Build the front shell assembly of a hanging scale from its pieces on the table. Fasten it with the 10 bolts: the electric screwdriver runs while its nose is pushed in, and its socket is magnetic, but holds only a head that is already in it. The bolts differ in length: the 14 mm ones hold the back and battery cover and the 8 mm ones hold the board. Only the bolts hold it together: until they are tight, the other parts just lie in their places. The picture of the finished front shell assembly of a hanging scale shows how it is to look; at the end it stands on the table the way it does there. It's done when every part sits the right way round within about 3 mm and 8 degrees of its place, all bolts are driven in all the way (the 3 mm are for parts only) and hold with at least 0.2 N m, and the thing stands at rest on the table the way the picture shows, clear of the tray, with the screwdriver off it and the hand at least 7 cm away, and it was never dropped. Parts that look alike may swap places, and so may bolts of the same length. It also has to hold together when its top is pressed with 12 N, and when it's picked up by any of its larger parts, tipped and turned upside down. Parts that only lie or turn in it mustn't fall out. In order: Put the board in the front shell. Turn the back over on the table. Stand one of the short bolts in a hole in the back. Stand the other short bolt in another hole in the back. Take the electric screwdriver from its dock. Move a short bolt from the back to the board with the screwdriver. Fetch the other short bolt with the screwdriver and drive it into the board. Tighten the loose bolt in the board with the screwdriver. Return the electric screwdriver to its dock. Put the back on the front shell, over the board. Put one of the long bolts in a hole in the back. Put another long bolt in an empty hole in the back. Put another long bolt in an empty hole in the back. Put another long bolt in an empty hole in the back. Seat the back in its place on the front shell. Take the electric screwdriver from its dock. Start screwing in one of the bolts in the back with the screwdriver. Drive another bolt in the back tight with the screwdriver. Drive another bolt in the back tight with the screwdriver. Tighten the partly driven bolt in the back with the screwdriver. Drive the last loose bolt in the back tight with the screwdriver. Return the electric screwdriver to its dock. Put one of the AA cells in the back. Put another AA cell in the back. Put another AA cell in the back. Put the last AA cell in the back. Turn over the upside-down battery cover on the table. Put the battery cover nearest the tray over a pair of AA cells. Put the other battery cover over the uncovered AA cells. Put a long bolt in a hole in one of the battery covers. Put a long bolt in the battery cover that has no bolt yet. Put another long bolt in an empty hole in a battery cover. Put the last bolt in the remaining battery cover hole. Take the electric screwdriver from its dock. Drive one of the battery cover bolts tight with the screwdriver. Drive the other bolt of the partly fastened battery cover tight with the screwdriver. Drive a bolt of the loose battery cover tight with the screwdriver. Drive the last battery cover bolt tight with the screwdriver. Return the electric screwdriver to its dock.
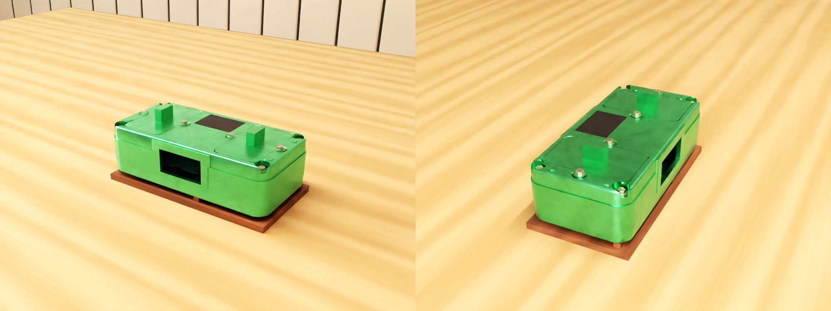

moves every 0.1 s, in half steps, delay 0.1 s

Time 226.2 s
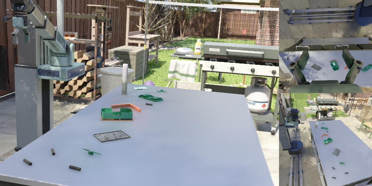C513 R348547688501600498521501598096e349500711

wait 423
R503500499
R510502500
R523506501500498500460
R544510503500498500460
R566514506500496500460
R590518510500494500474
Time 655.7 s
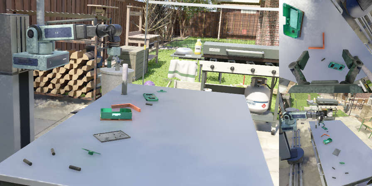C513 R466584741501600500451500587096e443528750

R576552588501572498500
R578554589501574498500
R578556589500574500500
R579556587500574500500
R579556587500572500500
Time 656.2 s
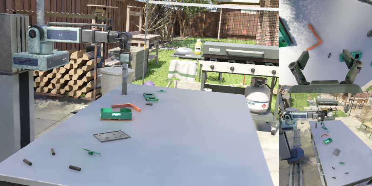C513 R482595760501600500502500600096e457537765

R576554588501572498500
R576552588501574498500
R576552588501574498500
R576552588500574500500
R576552588500572500500
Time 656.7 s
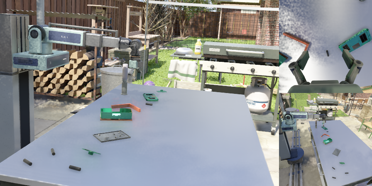C513 R498606779502600500552499585096e472547780

R576552588500574500500
R574552586500572500500
R574552584501572498500
R568548578501564498500
R559540569501558498500
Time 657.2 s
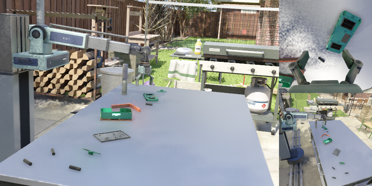C513 R513617797501600500588499547096e487557796

R548532557500546500500
R537524545500536500500
R528518531500526500500
R519512522500518500500
R513508513500512500500
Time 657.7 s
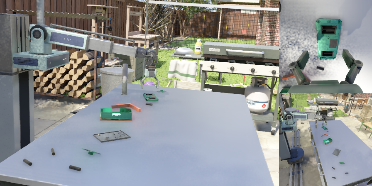C513 R522623807501600500598499519096e497563806

R509506508500508500500
hold
R502502504
hold
hold
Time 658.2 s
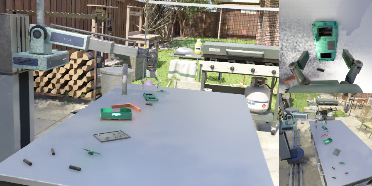C513 R524624809501600500599499515096e499564808

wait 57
R501506498
R501514498
R501528498
R501542498501500498500
R501550496
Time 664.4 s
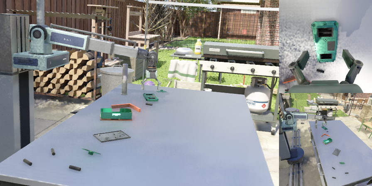C513 R524626809501600500599499515096e499566808

R501552496
R501544496
R501538498
R500528500
R500520500
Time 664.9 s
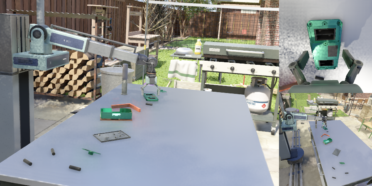C513 R524636808502600501599498515096e499574807

R500516500
hold
R500508500
hold
hold
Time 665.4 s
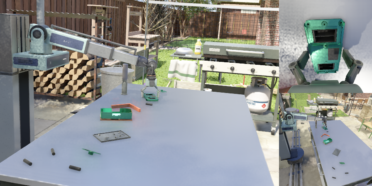C513 R524639808502600500599498515096e499577807

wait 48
R500500500500500500460
R500500500500500500460
R500500500500500500460
R500500500500500500460
R498500499500500500490
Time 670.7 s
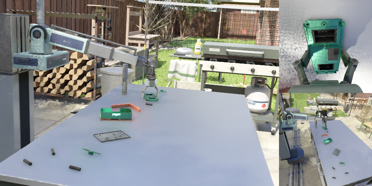C513 R524640808502600501599498515085e500577807

R498500499500500500490
R498500499500500500490
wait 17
R500494500
R500484500
R499470497
